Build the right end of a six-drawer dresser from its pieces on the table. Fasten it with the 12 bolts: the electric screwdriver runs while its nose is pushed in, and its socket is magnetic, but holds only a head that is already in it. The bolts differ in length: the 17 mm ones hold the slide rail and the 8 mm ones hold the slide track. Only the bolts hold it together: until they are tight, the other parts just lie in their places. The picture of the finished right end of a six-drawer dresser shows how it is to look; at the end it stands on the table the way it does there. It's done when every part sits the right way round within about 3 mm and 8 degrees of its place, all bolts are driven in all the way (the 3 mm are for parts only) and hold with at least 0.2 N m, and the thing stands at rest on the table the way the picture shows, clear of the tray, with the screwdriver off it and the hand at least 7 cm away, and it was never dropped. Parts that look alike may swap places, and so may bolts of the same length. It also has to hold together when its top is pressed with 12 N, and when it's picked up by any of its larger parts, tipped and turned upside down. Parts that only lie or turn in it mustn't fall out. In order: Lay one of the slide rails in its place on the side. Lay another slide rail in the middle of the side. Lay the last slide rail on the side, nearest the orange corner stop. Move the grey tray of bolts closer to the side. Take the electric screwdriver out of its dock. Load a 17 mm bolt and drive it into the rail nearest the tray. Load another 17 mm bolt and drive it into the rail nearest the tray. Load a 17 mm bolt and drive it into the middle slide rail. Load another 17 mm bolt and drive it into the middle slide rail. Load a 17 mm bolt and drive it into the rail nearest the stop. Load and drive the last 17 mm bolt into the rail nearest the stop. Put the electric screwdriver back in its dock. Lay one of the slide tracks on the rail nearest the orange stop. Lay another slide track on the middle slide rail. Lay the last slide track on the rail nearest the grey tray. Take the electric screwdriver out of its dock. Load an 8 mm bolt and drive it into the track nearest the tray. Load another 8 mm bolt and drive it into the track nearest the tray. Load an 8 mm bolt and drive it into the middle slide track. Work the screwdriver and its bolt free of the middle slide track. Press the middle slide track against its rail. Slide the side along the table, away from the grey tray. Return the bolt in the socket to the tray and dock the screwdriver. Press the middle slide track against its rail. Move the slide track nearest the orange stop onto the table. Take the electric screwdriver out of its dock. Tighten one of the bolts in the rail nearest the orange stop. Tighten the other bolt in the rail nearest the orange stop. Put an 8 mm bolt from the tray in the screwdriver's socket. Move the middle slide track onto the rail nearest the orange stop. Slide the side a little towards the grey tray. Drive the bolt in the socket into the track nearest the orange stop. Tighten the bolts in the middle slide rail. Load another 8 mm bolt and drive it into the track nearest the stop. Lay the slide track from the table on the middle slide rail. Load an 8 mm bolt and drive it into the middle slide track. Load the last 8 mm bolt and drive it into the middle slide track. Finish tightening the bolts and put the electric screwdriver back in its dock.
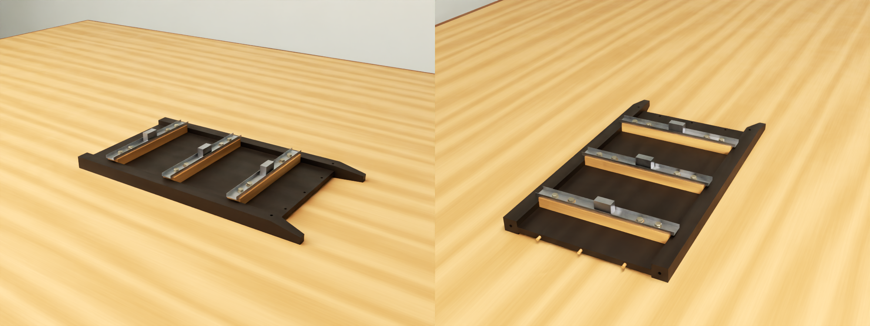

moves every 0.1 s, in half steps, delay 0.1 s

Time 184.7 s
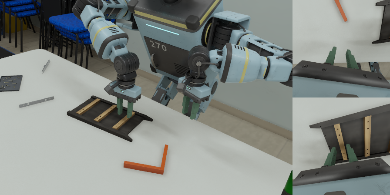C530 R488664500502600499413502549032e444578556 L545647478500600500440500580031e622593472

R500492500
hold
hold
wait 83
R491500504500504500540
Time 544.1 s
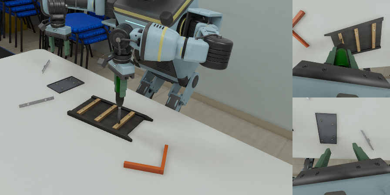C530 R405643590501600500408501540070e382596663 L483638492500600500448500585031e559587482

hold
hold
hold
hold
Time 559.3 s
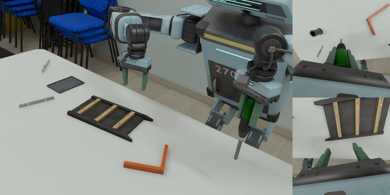C530 R497643516501600500409501541070e475596589 L573611419500600500448500586031e648571411

B500529500
B500527500
B499525500
B499523500
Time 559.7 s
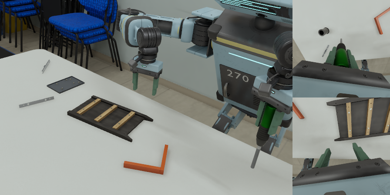C530 R506643508501600500409501541070e484596582 L583611411500600500449500586031e657571403

B500521499
B500519499
B500517500
B500515500
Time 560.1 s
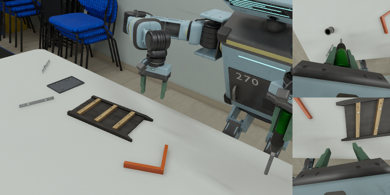C530 R514643503501600500409501541070e492596576 L590611405500600500449500586031e665571397

B500513500
B500511500
B500508500
B500505500
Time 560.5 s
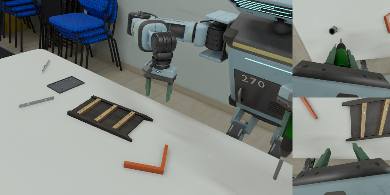C530 R518643499501600500409501541070e496596572 L594611401500600500449500586031e669571393

hold
hold
hold
hold
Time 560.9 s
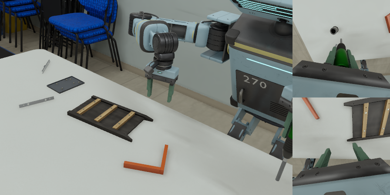C530 R519643498501600500409501541070e497596572 L595611401500600500449500586031e670572393

hold
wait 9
L500498497
L502498483
L504498466
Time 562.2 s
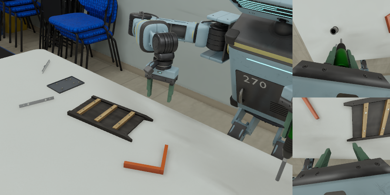C530 R519643498501600500409501541070e497596572 L595611400500600500449500586031e670572393

L509498450
L512500444
L510498451500498500500
L507496467
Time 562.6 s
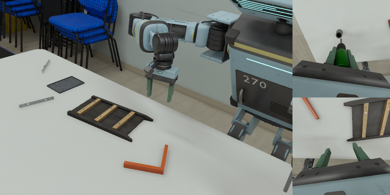C530 R519643498501600500409501541070e497596572 L597611390500600500448500586031e672573392

L504496482
hold
hold
hold
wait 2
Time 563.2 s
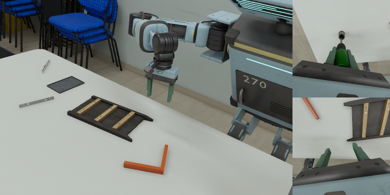C530 R519643498501600500409501541070e497596572 L598610386500600500448500585031e672574392

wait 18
L500500500
L496510498
L490522497
L490532497
L496534498
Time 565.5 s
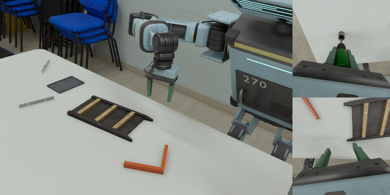C530 R519643498501600500409501541070e497596572 L597613386500600500448500585031e672575391

L500536500e506510498
L500536500
L500544500
L500556500
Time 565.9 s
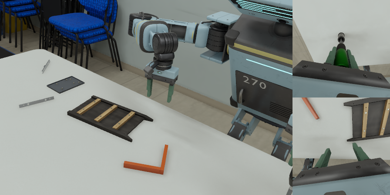C530 R519643498501600500409501541070e497596571 L596621386501600500448500585031e672578391

L500564500
L498564501
L498550501
L498532501e503510498
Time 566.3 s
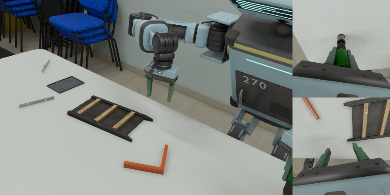C530 R519643498501600500409501541070e497596571 L596634386500600500448500585031e673584389

L500520500
L501518502
L500514500
hold
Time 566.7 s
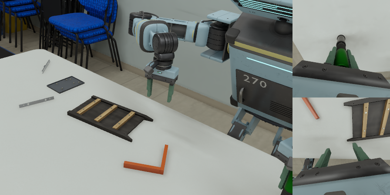C530 R519643498501600500409501541070e497596572 L596640386501600500448500585031e673586389

hold
hold
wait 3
L496502501500500503531
hold
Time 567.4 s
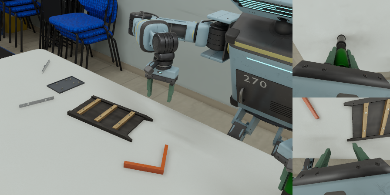C530 R519643498501600500409501541070e497596572 L596641386501600500448501585031e673587389

hold
hold
hold
L500486500
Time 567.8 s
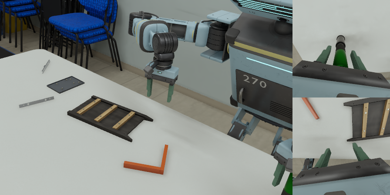C530 R519643498501600500409501541070e497596572 L596641386500600500448500585062e673587389

L500466500
L500438503
L498418504e495460507
L500404503
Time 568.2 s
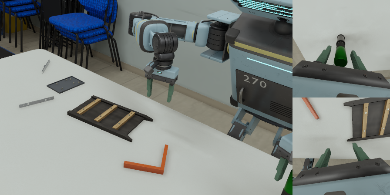C530 R519643498501600500409501541070e497596572 L596634386500600500448500585062e673584389

L504402505
L515426529
L530462563e525476506
L539488584
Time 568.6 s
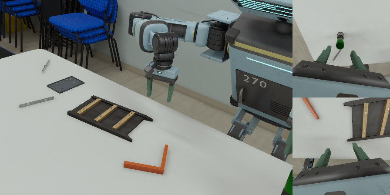C530 R519643498501600500409501541070e497596572 L597615389500600500448500585062e673576391

L540496589
L534498578
L524500560
L513500536
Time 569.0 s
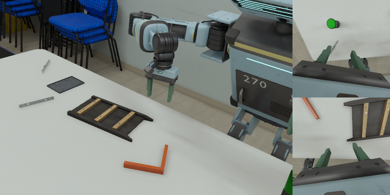C530 R519643498501600500409501541070e497596572 L605613406500600499448500585062e679574392

L504500515
hold
hold
hold
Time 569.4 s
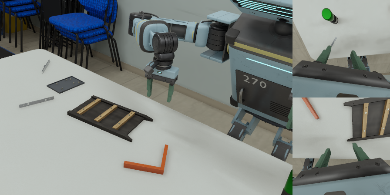C530 R519643498501600500409501541070e497596572 L607613411500600500448500585062e680573392

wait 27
B500499500
B500497500
B500494500
B500492500
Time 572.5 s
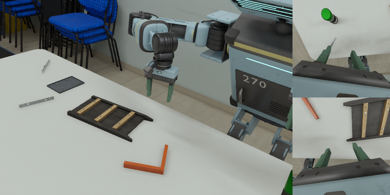C530 R519643499501600500409501541070e497596572 L606613411500600500448500585062e679573392

B500489500
B500486500
B500483500
B501480500
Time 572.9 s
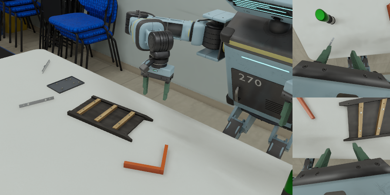C530 R515643502501600500409501541070e493596575 L602613415500600500448500585062e676573395

B501478500
B500476500
B500474500
B500471500
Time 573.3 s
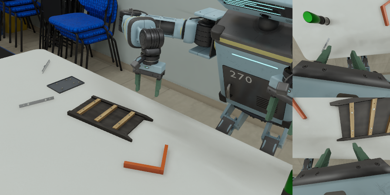C530 R507643508501600500409501541070e486596580 L594613421500600500448500585062e668573401

B501469500
B501468500
B501467500
B500465499
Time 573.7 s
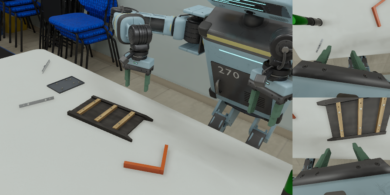C530 R496643516501600500409501541070e476596589 L584613429500600500448500585062e658573409

B500463499
B500462500
B501461500
B501460500
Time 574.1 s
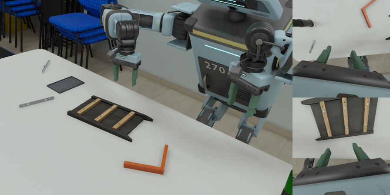C530 R484643527501600500409501541070e464596599 L571613439500600500448500585062e646573419

B501460500
B501460500
B500460500
B500460500
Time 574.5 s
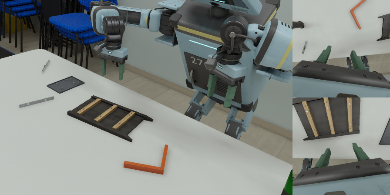C530 R470643537501600500409501541070e450596609 L557613450500600500448500585062e632573429

B501460500
B501461500
B501462500
B500462500
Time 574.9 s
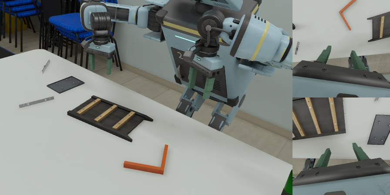C530 R457643548501600500409501541070e437596620 L544613461500600500448500585062e619573440

B500463499
B500465499
B501467500
B501468500
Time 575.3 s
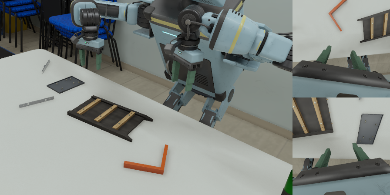C530 R445643558501600500409501541070e425596631 L532613471500600500448500585062e606573450

B501470500
B500472500
B500474500
B500476500
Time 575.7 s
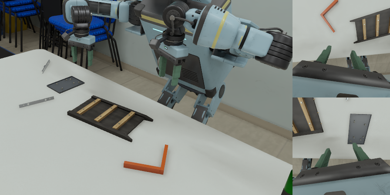C530 R435643566501600500409501541070e414596639 L522613479500600500448500585062e596573458

B501478500
B501481500
B500484500
B500487500
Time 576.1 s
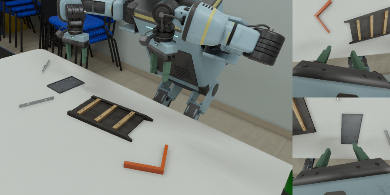C530 R427643572501600500409501541070e407596644 L515613484500600500448500585062e589573464

B500489500
B500492500
B500495500
hold
